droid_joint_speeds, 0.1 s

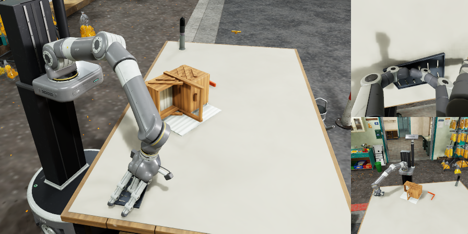R joints 9 66 -27 57 -6 86 38, 664 -279 8, -24 -3 -97, -7 -100 5, 0, tips 0 -13 158, 30 125 156, 0 10 161, -30 125 157. Torso joints 680. Base. Camera 1168 -934 855, -40 73 -55, 88 48 0

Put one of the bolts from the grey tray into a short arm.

[0.00, -0.01, 0.00, 0.00, -0.01, 0.02, -0.01, 1.00, 0.000, 0.000, 0.000, 0.000, 0.000, 0.000, 0.000, 0.000, 0.000, 0.000, -0.014, 0.013, 0.000, 0.000, 0.000, 0.00]
